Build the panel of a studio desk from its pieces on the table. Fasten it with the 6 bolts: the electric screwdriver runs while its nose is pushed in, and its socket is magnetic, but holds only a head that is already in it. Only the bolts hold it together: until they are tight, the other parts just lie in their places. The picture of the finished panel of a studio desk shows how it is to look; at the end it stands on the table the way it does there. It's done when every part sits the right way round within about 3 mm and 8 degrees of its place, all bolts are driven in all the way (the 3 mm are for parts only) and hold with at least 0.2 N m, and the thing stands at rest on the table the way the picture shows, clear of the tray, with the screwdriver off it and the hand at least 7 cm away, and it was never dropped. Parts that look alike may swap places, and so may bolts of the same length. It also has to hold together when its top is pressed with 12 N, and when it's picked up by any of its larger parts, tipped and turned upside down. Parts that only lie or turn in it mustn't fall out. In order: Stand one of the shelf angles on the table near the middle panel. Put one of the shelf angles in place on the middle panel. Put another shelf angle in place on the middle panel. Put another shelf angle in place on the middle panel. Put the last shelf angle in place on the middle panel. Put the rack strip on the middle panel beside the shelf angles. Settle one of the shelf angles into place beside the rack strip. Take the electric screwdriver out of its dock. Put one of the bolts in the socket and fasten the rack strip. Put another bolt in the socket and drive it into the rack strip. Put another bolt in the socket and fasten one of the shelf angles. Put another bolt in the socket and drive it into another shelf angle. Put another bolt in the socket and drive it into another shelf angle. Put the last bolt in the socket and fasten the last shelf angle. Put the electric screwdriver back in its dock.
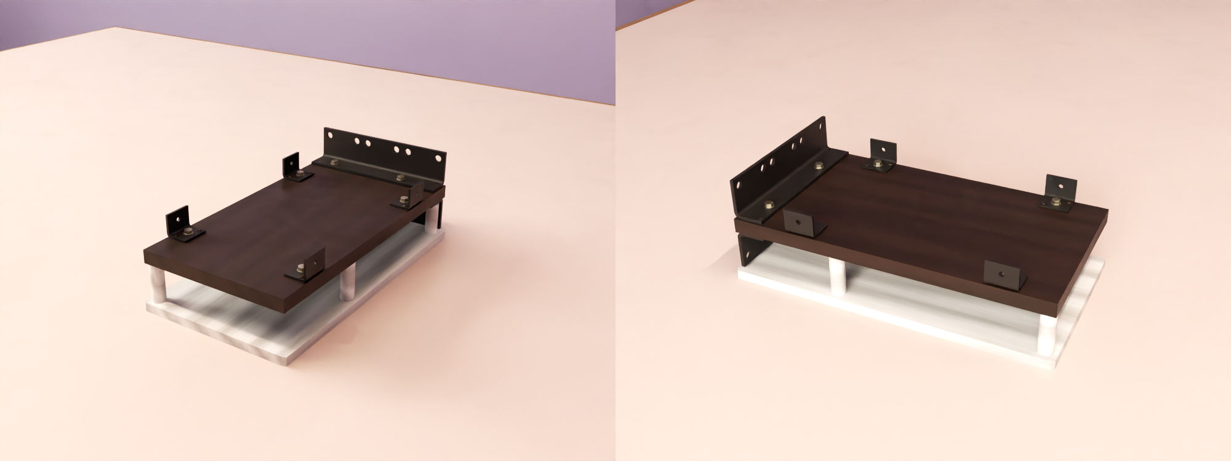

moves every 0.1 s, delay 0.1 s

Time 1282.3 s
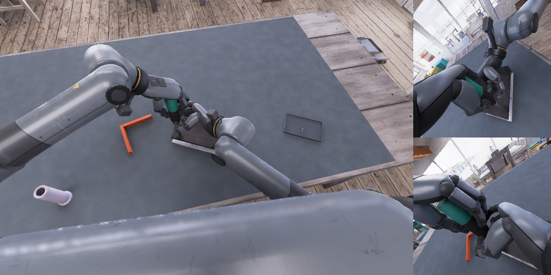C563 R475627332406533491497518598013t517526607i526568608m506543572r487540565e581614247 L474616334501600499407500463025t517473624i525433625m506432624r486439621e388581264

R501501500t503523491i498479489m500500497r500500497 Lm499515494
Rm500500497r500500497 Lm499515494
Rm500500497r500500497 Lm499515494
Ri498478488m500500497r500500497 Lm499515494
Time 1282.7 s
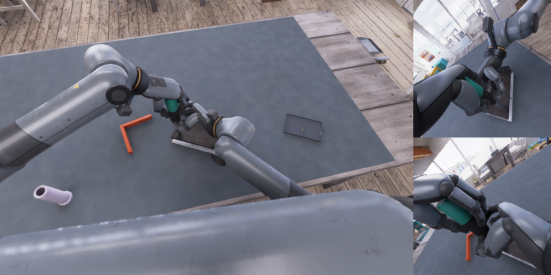C563 R475627332406533491497518598012t517527607i526569608m506544569r487540561e581614247 L474616334500600499407500463025t518473624i525433625m506432624r486439621e388581264

Rm500500497 Lm499515494
Rm500500497r500501498 Lm499515494
Rt504522490m500501498r500501498 Lm499515494
Rm500501498 Lm499515494
Rm500501499r500501499 Lm499515494
Lm499515494
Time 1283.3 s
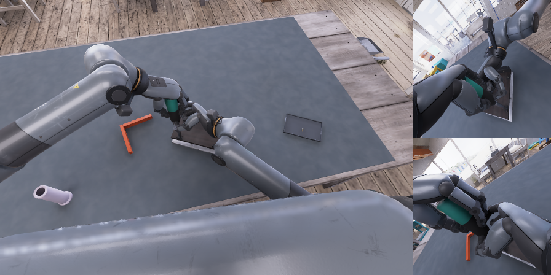C563 R475627332406533491497518598013t517527607i526569608m506545564r487542557e581614247 L474616334500600499407500463025t518473624i525433625m506432624r486439621e388581264

Rr500501499 Lt504462484m499515494
L500501500m499515494
L500503500m499515494
L500505500m499515494
L499505500m499515494
L499505500m499515494
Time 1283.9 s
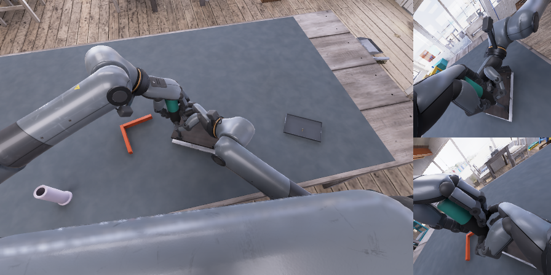C563 R475628332406533491498518598013t517528607i526569608m506545564r486542556e580614247 L474617334501600499407500463025t517473624i525433625m506431624r486439621e388582264

L499506500m499515494
R500500501 L499506500m499515494
L499506500m499515494
L499507500m499515494
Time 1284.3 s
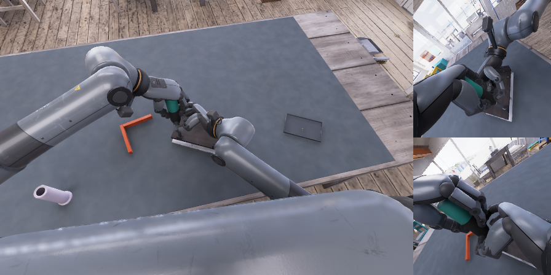C563 R475628332406533491498519598013t517528607i526569609m506545564r486542556e580614247 L474617334501600499407500463025t517473624i525433625m506432624r486439621e388582264

Lm499515494
Lm499515494
R500500501 L499507500m499515494
Lm499515495
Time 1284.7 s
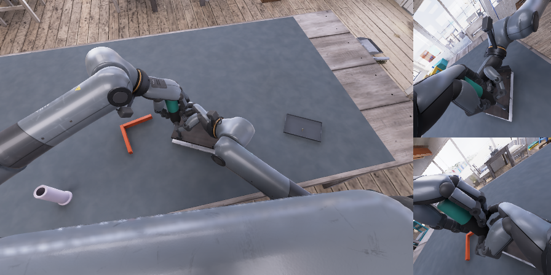C563 R475628332406533491498519598013t517528607i526569609m506545564r486542556e580614247 L474617334501600499407500463025t517473623i525433625m506432624r486439621e388582264

Lm499515495
R500500500 Lm499515494
L499507500m499515494
R500501501 Lm499515494
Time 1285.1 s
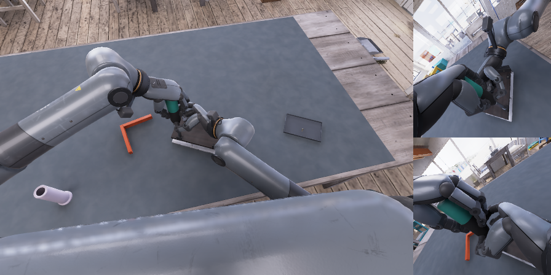C563 R475629332406533491498519598013t517528607i526569609m506545564r486542556e580614247 L474617334501600499407500463025t517473623i525433625m506432624r486439621e388582264

L499507500m499515495
Lm499515495
Lm499515494
R500501501 L499507500m499515494
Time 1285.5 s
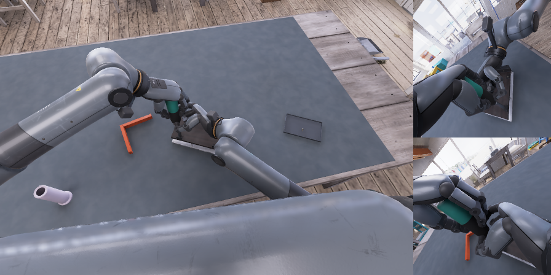C563 R475629332406533491497519598013t517528607i526569609m506545564r486542556e580614247 L474618334501600499407500463025t517473623i525433625m506431624r486439621e388582264

Lm499515494
Lm499515494
Lm499515494
R500501501 Lm499515495
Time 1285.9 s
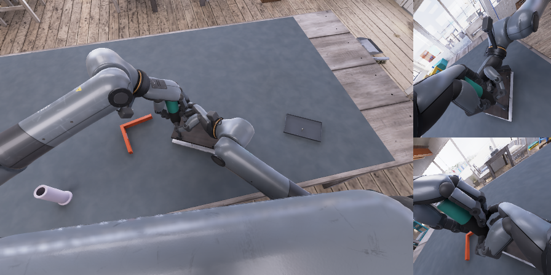C563 R475629332406533491497518598013t517528607i526569609m506545564r486542556e580614247 L474618334501600499407500463025t517473623i525433625m506432624r486439621e388582264

Lm499515495
Lm499515495
R500501501 L499507500m499515494
Lm499515494
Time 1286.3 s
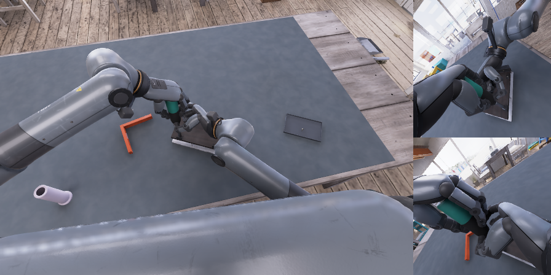C563 R475629332406533491498518598013t517528607i526569609m506545564r486542556e580614247 L474618334501600500407500463025t517473623i525433625m506431624r486439621e388582264

R500502501 L499507500m499515494
Lm499515494
R500501501 Lm499515494
L499508500m499515495
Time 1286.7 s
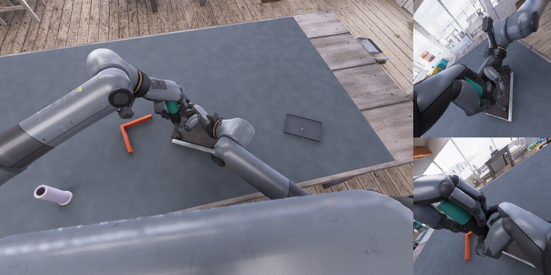C563 R475629332406533491497518598013t516528606i526569609m506545564r486542556e580614247 L474618334501600500407500463025t519473624i525433625m506432624r486439621e388582264

Rt505521492i498477487 Lm499514495
Rt505521491 L499507501m499514495
R500502501 Lm499514495
Lm499515495
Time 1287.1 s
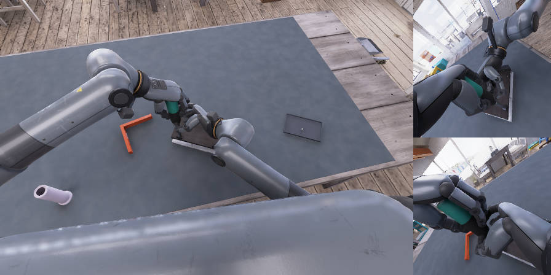C563 R475629332406533491497518598013t517528607i526569609m506545564r486542556e580614247 L474618334501600500407500463025t518473623i525433625m506432624r486439621e388582264

R500501501 Lm499515495
Lm499515494
Lm499515494
Lm499515494
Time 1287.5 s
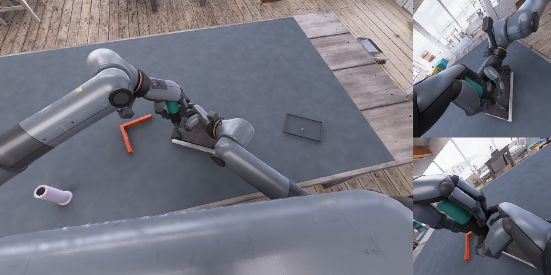C563 R475629333406533492497518598013t517528607i526569609m506545564r486542556e580614247 L474618334501600500407500463025t517473623i525433625m506432624r486439621e388582264

Lm499515495
Lm499515495
Lm499515494
Lm499515494
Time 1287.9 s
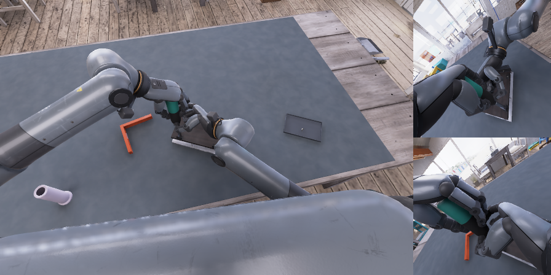C563 R475629333406533492497518598013t517528607i526569609m506545564r486542556e580614247 L474618334501600500407500463025t517473623i525433625m506431624r486439621e388582264

Lm499515494
Lm499515495
Lm499515495
Lm499515494
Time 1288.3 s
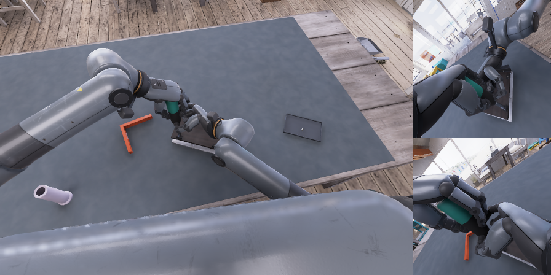C563 R475629333406533492497518598013t517528607i526569609m506545564r486542556e580614247 L474618334501600500407500463025t517473623i525433625m506431624r486439621e388582264

Lm499515494
Lm499515494
Lm499515495
Lm499515495
Lm499515494
Lm499515494
Lm499515494
Lm499515495
Lm499515495
Lm499515494
Lm499515494
Lm499515494
Lm499515495
Lm499515495
Lm499515494
Lm499515494
Lm499515494
Lm499515495
Lm499515495
Rt502511496i499487494 Lm499515494
Rt500499500i500499500 Lm499515494
Ri500501500 Lm499515494
Rt500499500i500501500 Lm499515495
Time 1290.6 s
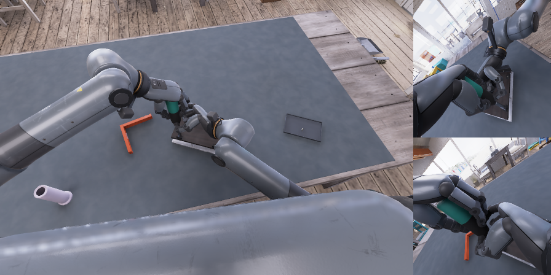C563 R475629333406533492497518598015t517526607i526569609m506545564r486542556e580614247 L474618334501600499407500463025t517473623i525433625m506432624r486439621e388582264

Rt500499501i500502500 Lm499515495
R499501501t500497501i500502500 Lm499515494
Rt500491502i500507500m500499504r500499504 Lm499515494
Rm500499507r500498506 Lm499515494
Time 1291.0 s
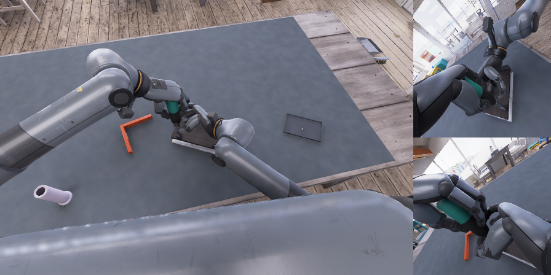C563 R475630332406533491497518598019t517524608i526572609m506545564r486542556e580614247 L474618334501600500407500463025t517473623i525433625m506431624r486439621e388582264

Rt500494500i500504500m500498507r500497507 Lm499515494
Rt500498499m500500506r500499506 Lm499515494
Rm500500505r500500504 Lm499515494
Rt501499499m500501503r500501503 Lm499515494
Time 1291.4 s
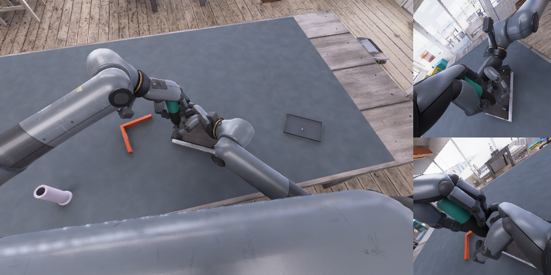C563 R475630332406533491497518598027t517516608i527578609m506543572r487540564e580614247 L474618334501600499407500463025t516473623i525433625m506431624r486439621e388582264

R506498501 Lm499515494
R516495503r500500501 Lm499515494
R522498505501500495500t500506500i500494500m500500501 Lm499515495
R520507506502501486500t500512500i499489500 Lm499515495
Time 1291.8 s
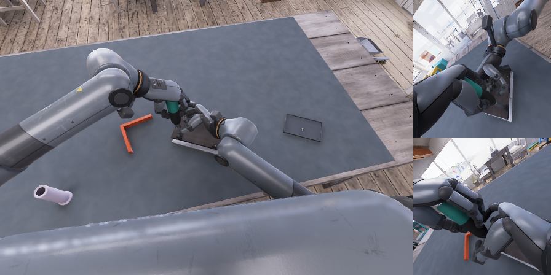C563 R479628333406534492498518598028t518516608i527577609m506544574r487540567e585612247 L474618334501600499407501463025t516473623i525433625m506431624r486439621e388582264

R514518507503502477500i499488500 Lm499515495
R507525508505502472500t500508500i499488500 Lt506463484m499515494
R503528509505502470500t500505500i500495500e484506515 Lm499516494
R502529509505502469500t500504500i500496500 Lm499516494
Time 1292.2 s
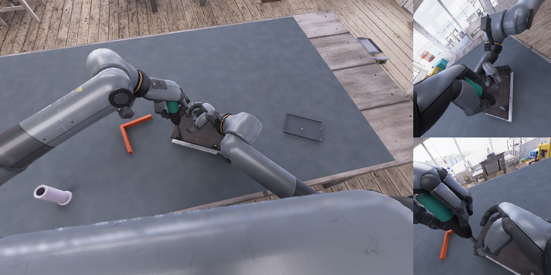C563 R485637336424564497505512599009t518528608i525563609m506544575r487540567e581614251 L474618334501600500407500463025t516473623i525433625m506431624r486439621e388582264

R501529509505502470500t500499500i500498499 Lm499515494
R500531508504502471500t500500498i499492497m500500498r500500499 Lt507463484m499515494
R500529506503502477500t501509495i499486493m500500497r500500497 Lm499515494
R500524503502501488500t502516492i499484490m500500497 Lm499515495
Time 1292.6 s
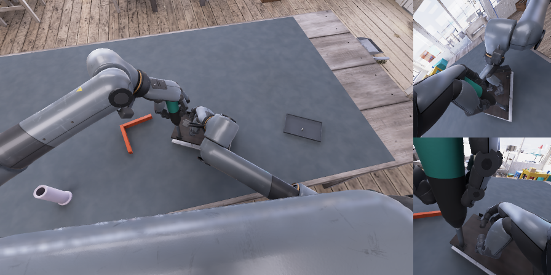C563 R486651339458591504511501599004t518530607i525557607m506544574r487540566e572616258 L474618334501600500407500463025t517473623i525433625m506431624r486439621e388582264

R500517501501500496500t501512495i499492495m500500497r500500497 Lm499515495
Rt499496504i501511506m500500502r500500502 Lm499515495
R500502501i501510505m500500503r500500503 Lm499515495
R500501501 Lm499515495
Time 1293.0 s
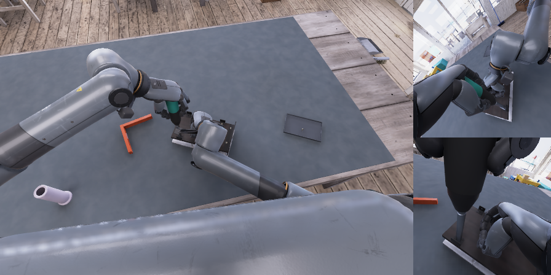C563 R486657340465593505512499599000t518537605i525554606m506544573r487540565e571616258 L474618334501600500407500464025t517473623i525433625m506431624r486439621e388582264

Rt500497501 Lm499515495
Lm499515495
R500501501 Lm499515495
R500502501 Lm499515495
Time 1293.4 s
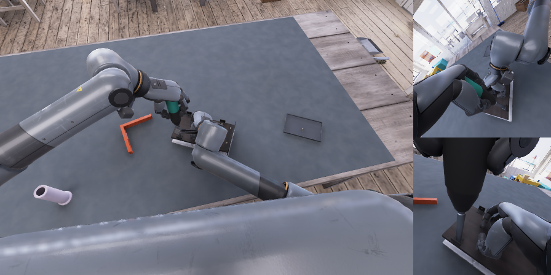C563 R486657340465593505512499599003t517533607i525560609m506544575r487540566e571616258 L474618334501600500407501464025t517473623i525433625m506431624r486439621e388582264

R500503501 Lm499515495
R500503500 Lm499515495
R500504500 Lm499515495
Lm499515495
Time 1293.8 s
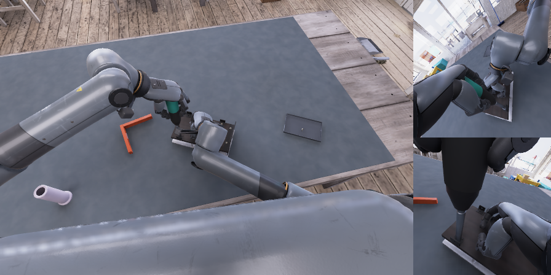C563 R486658340464593505512499599002t518533607i525560609m506544575r487540567e571616258 L474618334501600500407500464025t517473623i525433625m506431624r486439621e388582264

Lm499515495
Rt499499501 Lm499515495
Lm499515495
Rt499499502 Lm499515495
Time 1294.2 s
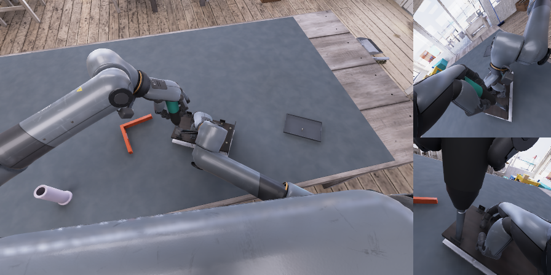C563 R486658340464593505512499599002t518533607i525560609m506544575r487540567e571616258 L474618335501600500407501464025t517473623i525433625m506431624r486439621e388582264

Re487505486 Lm499515495
Lm499515495
Rt499499502 Lm499515495
Lm499515495
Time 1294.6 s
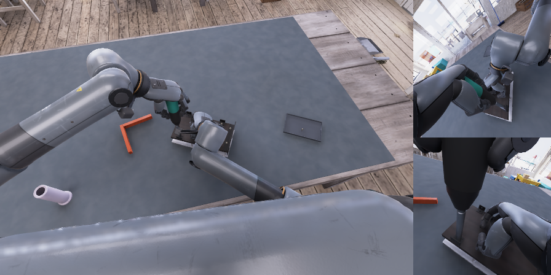C563 R486658340464593505512499599002t518534607i525560609m506544575r487540567e568617255 L474618335501600500407501464025t517473623i525433625m506431624r486439621e388582264

Rt499498502 Lm499515495
R500503501 Lm499515495
Rt498497501 Lm499515495
Lm499515495
Lm499515495
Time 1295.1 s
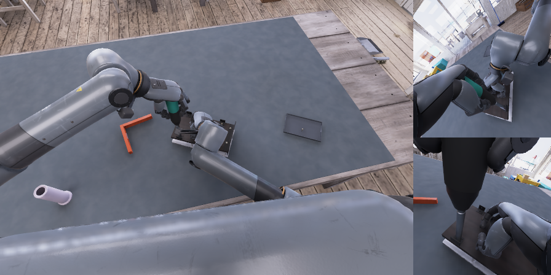C563 R486658340464593505512499599002t517533607i525560609m506544575r487540567e568617254 L474618334501600500407501464025t517473623i525433625m506431624r486439621e388582264

R500503501t499497502 Lm499515495
Lm499515495
Lm499515495
Lm499515495
Lm499515495
Lm499515495
Lm499515495
Lm499515495
Lm499515495
Lm499515495
Lm499515495
Lm499515495
Lm499515495
Lm499515495
Lm499515495
Lm499515495
Lm499515495
Lm499515495
Lm499515495
Lm499515495
Lm499515495
Lm499515495
Lm499515495
Lm499515495
Lm499515495
Lm499515495
Lm499515495
Lm499515495
Lm499515495
Lm499515495
Lm499515495
Lm499515495
Lm499515495
Lm499515495
Lm499515495
Lm499515495
L499505500m499515495
L499502500m499515495
L499498500m499515495
L499496501m499515494
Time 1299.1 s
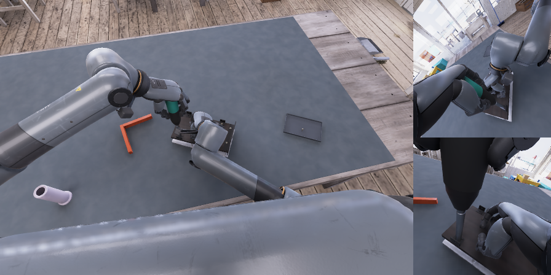C563 R486657340464593505512499599003t517532608i525560609m506544575r487540567e568617254 L474617334501600499407500464025t517473623i525433625m506431624r486439621e388582264

L500494501m499515494
L500491501m499515494
L500483501m499515494
L499477502m499515494
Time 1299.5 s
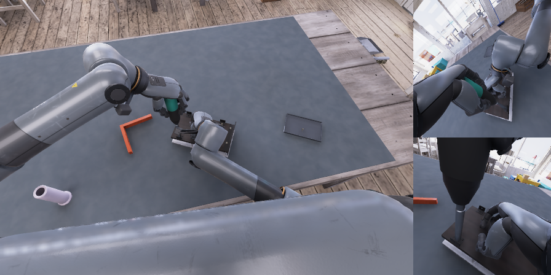C563 R486657340464593505512499599003t517532608i525560609m506544575r487540567e568617254 L473613334500600499407500463025t518473623i525433625m506431624r486439621e387580264

R500496499 L496477505m499515494
R500486499 L491481509m499515494
R506479502500494500500t499500500 L491488507m499515494
R515479506500486500500t500502499 L495494503m499515494
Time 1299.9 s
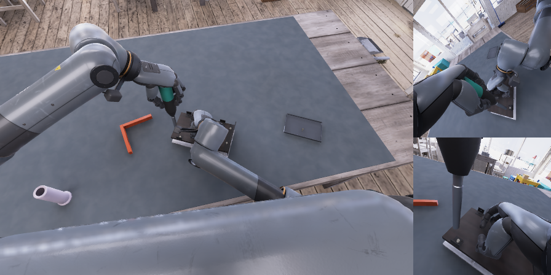C563 R487652339465593504508499600005t516530609i525560609m506544575r487540567e570617254 L471605337500600499407500463025t518473623i525433625m506431624r486439621e387577266

R524483510500478499500 Lm499515494
R530488512500473499500t501501499e549476527 Lm499515494
R532490514500470500500t501501499 Lm499515494
R532491514500469500500 Lm499515494
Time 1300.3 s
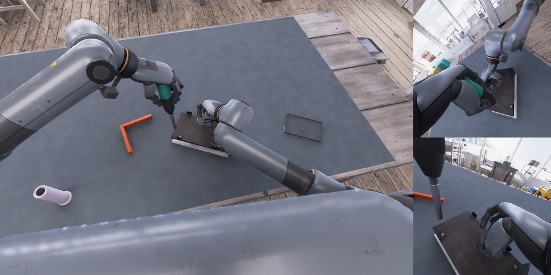C563 R499647344467594491471499596003t517532608i525560609m506544575r487540567e589607265 L470605337500600499407500463025t518473623i525433625m506431624r486439621e386577266

R532491514500469500500 Lm499515494
R532492513500470500500 Lm499515494
R533493513500470499500 Lm499515494
R532494512500470499500 Lm499515494
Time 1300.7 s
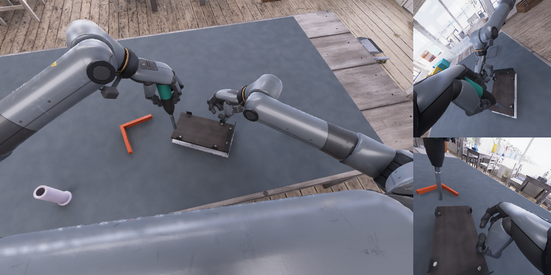C563 R513644349475594478431499573003t517533607i525560609m506544575r487540567e604588279 L470605337500600499407500463025t518473623i525433625m506431624r486439621e386577266

R532493511500470500500 Lt505463484m499515494
R532493508500470500500 Lm499515494
R530495507500469500500 Lm499515494
R529497506500469500500 Lm499515494
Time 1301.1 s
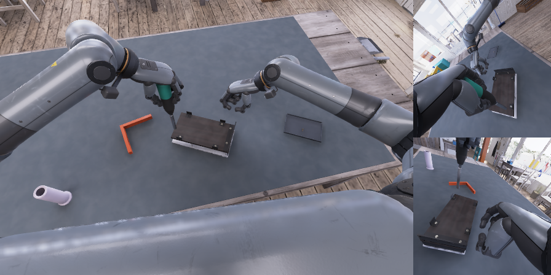C563 R528641353488595471406499535003t517533607i525560609m506544575r487540567e605579288 L470605337500600499407500463025t518473623i525433625m506431624r486439621e386577266

R529499505500469500500 Lm499515494
R529500503500470500500 Lm499515494
R528501502500470500500 Lm499515494
R528502501501469500500 Lm499515494
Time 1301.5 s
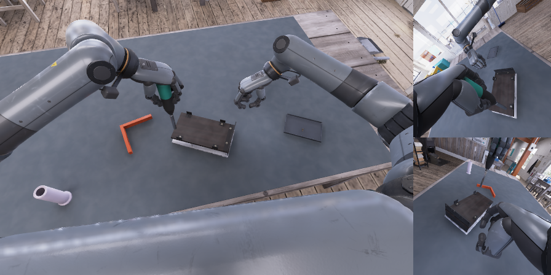C563 R541641354501595470400498490003t517533607i525560609m506544575r487540567e599578295 L470605337500600499407500463025t518473623i525433625m506431624r486439621e386577266

R528503500500469500500 Lm499515494
R528503499500469499500 Lm499515494
R528504498501469499500 Lm499515494
R528505496501469499500 Lm499515494
